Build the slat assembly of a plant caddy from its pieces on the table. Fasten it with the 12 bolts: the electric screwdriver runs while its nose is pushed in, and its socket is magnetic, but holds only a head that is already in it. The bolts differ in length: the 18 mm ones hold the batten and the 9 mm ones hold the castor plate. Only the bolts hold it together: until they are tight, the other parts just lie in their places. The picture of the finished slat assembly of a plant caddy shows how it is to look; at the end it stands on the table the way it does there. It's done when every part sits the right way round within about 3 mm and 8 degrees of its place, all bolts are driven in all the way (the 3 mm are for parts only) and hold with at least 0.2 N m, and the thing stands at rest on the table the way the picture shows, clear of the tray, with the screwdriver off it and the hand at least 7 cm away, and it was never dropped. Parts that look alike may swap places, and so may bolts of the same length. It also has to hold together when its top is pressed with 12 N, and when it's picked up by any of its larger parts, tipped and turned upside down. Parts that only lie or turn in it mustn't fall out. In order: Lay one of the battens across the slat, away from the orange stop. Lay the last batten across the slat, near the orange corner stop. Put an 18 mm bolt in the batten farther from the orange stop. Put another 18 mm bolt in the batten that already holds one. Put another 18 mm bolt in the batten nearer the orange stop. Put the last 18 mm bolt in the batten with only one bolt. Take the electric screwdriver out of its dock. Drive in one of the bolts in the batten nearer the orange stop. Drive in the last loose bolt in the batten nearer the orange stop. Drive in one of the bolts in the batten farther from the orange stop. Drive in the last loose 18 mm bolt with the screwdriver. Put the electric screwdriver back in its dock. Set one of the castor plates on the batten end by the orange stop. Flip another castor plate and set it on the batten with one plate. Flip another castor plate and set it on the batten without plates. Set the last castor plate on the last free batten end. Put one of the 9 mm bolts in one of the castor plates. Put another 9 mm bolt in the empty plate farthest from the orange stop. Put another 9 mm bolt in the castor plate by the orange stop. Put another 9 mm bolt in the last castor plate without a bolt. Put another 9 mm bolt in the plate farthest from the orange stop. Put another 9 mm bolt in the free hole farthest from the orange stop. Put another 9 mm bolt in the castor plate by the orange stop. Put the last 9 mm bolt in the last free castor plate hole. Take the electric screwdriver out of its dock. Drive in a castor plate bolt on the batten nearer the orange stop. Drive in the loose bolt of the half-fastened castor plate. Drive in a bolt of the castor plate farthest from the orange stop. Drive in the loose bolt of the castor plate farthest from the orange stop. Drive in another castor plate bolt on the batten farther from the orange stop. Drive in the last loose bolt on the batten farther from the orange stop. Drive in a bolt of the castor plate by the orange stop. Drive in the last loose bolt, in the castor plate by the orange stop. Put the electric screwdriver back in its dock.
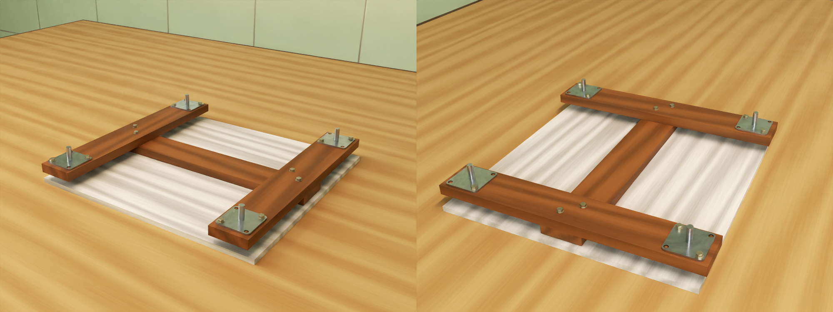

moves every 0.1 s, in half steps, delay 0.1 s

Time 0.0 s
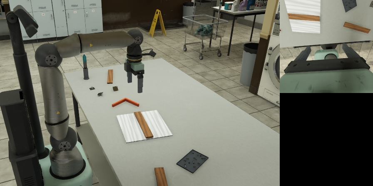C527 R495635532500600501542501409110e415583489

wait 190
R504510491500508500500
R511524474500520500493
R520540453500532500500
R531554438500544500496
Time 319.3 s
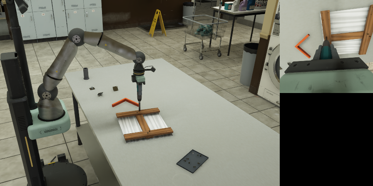C527 R499688620500600501525500403027e414598614

hold
hold
hold
hold
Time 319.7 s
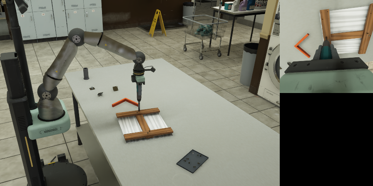C527 R499688620500600500525501403027e414598614

R503510501
R498504496
R497500504
hold
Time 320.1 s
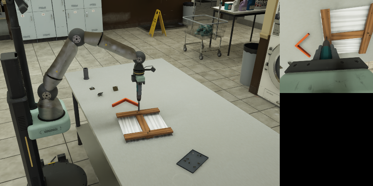C527 R500688620500600502525502403027e414598614

R497504495
R497502499
R499502498
R502502499
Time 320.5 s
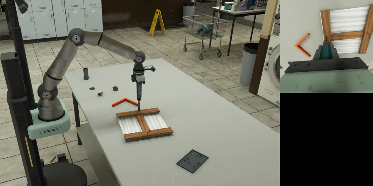C527 R499687620500600502525501403027e414598613

R504502498
R504502500
hold
R502502504
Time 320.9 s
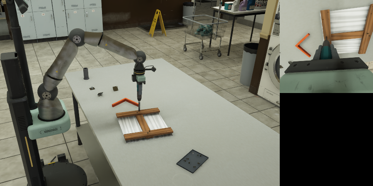C527 R500687620499600501525502403027e415599614

R500502504
R497500504
hold
R497502499
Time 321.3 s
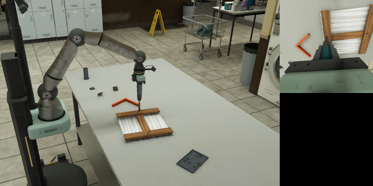C527 R500687620500600501525501403027e414598614

R499502498
hold
hold
hold
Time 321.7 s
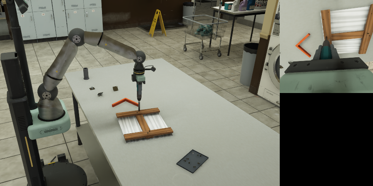C527 R500687620500600502525502403027e414598614

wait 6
R499506498
R499508498
R500508500
R500508500
R500508500
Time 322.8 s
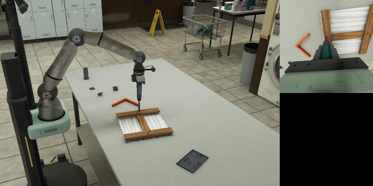C527 R500688620500600501525501403027e414598614

R501508502
R502510499
hold
R502508499
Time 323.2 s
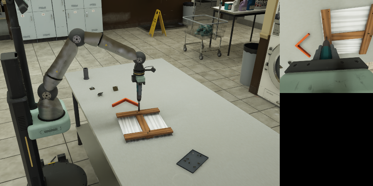C527 R499689620500600502526502403027e415599614

hold
R502508499
R502510499
hold
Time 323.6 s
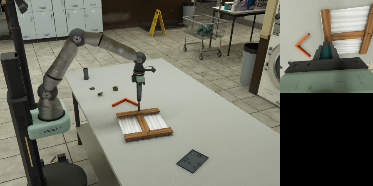C527 R499689620500600502525502403027e415599614

hold
hold
hold
hold
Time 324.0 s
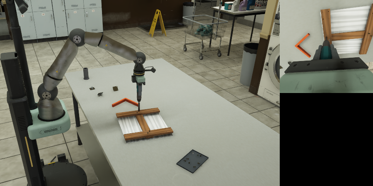C527 R499689620500600502525502403027e415599614

hold
hold
hold
hold
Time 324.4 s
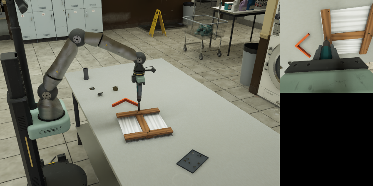C527 R499689620500600502525502403027e415599614

hold
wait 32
R502506499
R503502496503500501500
R505500488510500502500
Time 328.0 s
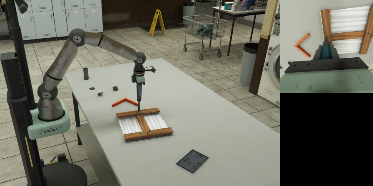C527 R499689620499600502525502403027e415599613

R507502478518500504500
R509504470526502507500
R509506466529500507500
R509510466529500507500
